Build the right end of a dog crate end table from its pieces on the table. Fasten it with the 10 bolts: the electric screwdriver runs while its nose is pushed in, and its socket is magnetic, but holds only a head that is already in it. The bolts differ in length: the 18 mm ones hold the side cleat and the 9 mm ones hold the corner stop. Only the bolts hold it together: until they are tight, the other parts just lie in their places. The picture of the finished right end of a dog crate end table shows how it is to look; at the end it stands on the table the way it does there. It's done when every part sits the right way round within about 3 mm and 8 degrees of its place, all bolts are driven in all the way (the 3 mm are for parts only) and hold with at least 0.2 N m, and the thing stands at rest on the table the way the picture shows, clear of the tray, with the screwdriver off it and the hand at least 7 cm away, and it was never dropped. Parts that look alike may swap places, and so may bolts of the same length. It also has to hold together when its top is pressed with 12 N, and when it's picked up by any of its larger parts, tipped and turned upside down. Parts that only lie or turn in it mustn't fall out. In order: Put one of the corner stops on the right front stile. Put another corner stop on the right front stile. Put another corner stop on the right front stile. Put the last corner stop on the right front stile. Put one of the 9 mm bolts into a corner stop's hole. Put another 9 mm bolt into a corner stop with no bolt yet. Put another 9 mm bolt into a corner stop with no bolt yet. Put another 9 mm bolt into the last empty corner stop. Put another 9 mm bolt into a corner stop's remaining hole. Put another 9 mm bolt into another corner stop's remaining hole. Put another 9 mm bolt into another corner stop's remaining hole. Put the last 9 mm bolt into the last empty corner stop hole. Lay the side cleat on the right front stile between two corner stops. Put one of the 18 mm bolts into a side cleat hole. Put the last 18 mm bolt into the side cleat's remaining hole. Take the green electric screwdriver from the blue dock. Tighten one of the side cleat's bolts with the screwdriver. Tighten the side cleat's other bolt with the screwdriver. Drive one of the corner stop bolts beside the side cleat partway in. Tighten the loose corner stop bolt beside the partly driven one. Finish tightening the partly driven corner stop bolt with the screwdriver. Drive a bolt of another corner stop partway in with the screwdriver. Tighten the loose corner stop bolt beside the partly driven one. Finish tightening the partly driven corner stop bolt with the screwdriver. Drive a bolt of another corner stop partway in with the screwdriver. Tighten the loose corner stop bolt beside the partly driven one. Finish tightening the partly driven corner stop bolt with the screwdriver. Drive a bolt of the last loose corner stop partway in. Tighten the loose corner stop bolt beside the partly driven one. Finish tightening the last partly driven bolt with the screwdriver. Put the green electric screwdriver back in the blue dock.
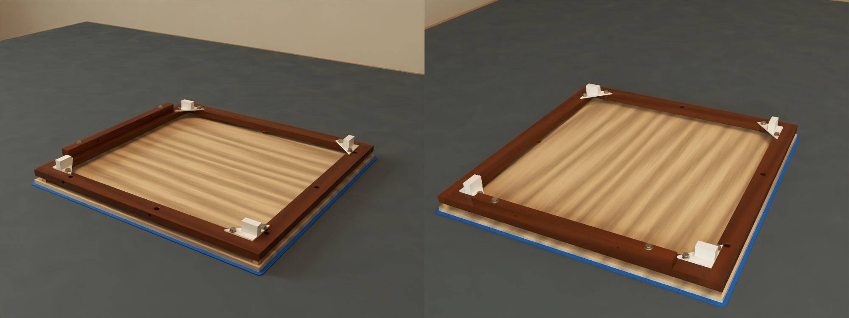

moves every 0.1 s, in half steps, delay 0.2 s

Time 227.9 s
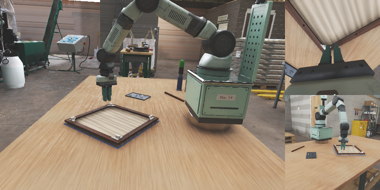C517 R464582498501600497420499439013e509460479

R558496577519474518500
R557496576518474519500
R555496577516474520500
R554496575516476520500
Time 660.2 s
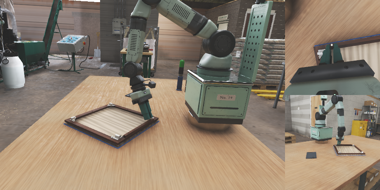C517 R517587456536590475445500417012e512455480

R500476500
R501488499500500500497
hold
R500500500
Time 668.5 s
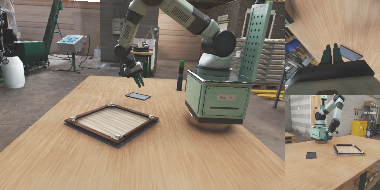C517 R508566524547586522412546508011e514452471

R485498574534514504500
R482498574535514505500
R479502571537512507500
R474508566537510507500
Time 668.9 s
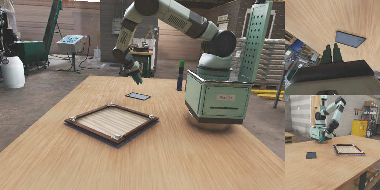C517 R505566541548580537413539529011e509461469

R470514561535510508500
R468522557535508508500
R464528553536506510500
R460534545538504511500
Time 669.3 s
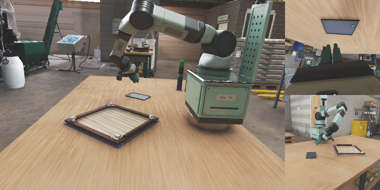C517 R500567553548572551414526544011e504475467

R462536538534502510500
R468542533528502507500
R478546523518502505500
R488550514510500502500
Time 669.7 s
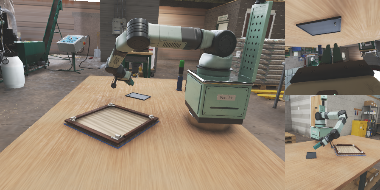C517 R491575564545558568415505552011e501496465

R496536504
R500518500
R500504500
hold
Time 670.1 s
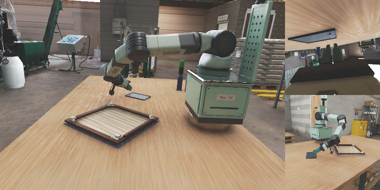C517 R488584567545554571415501553011e501509467

hold
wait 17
R501514501
R504532502
R504538502
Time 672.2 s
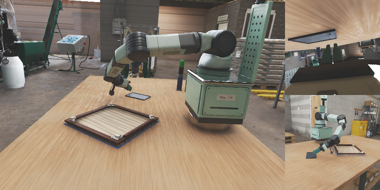C517 R488584567545554571415501553011e501509467

R503532500
R500518500
hold
hold
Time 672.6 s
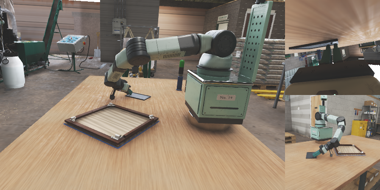C517 R489591567545554571415501553011e501514469

R500500500500500500489
hold
hold
hold
hold
